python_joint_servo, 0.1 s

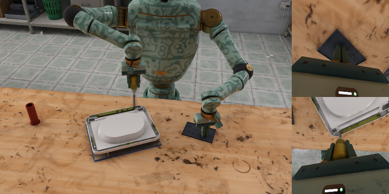R joints 122 31 -116 122 123 -81 93, 398 -115 191, 0 0 -100, 26 -97 0, 33. L joints 56 37 -57 89 93 -112 -87, 513 239 15, -1 0 -100, 27 -96 0, 2. Torso joints 284. Base. Camera 1470 75 937, -79 -10 -60, -12 99 0
right.servo_j([2.136, 0.545, -2.027, 2.132, 2.147, -1.413, 1.621])
right.gripper.move(0.033)
left.servo_j([0.971, 0.645, -0.996, 1.549, 1.624, -1.961, -1.510])
left.gripper.move(0.002)
torso.move(0.284)
base.move(0.000, 0.000, 0.000)

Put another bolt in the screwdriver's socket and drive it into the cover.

right.servo_j([2.135, 0.544, -2.027, 2.128, 2.152, -1.415, 1.618])
right.gripper.move(0.000)
left.servo_j([0.971, 0.645, -0.997, 1.548, 1.623, -1.960, -1.512])
left.gripper.move(0.000)
